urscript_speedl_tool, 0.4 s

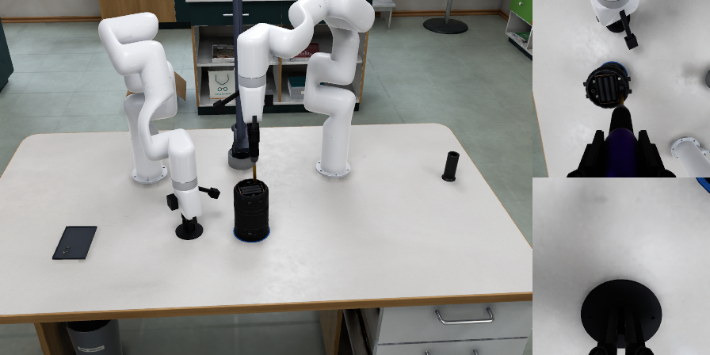R -235 1090 1372, 0 100 0, 52 0 -85, 7. L -34 783 1408, 1 100 0, -11 0 99, 35. Camera 1119, 0 56 83, 100 0 0

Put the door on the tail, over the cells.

speedl(in_tool([0.000, 0.000, 0.000, 0.00, 0.00, 0.00]), a=5) # right
rq_move(255) # right
speedl(in_tool([-0.003, -0.001, 0.007, 0.00, 0.00, 0.00]), a=5) # left
rq_move(255) # left
